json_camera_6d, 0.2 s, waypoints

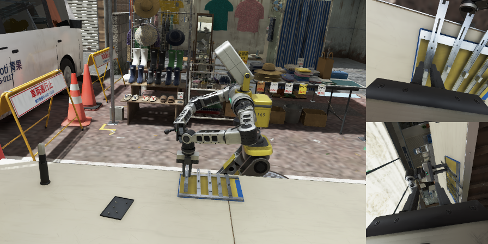R -8 90 1782, 8 35 -93, -4 94 35, 40. L 19 268 1601, -5 94 34, 100 6 -2, 18. Base. Camera 1608, 5 -94 -34
{"right": {"position": [-0.008, 0.090, 1.782], "rotation": [-0.996, -0.013, -0.087, -0.042, 0.937, 0.347], "gripper": 0.040}, "left": {"position": [0.019, 0.268, 1.601], "rotation": [0.042, -0.343, 0.939, 0.998, 0.062, -0.022], "gripper": 0.018}, "base": [0.000, 0.000, 0.000]}

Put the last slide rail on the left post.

{"right": {"position": [-0.008, 0.090, 1.782], "rotation": [-0.996, -0.013, -0.088, -0.043, 0.937, 0.347], "gripper": 0.040}, "left": {"position": [0.018, 0.268, 1.602], "rotation": [0.043, -0.342, 0.939, 0.998, 0.062, -0.023], "gripper": 0.000}, "base": [0.000, 0.000, 0.000]}
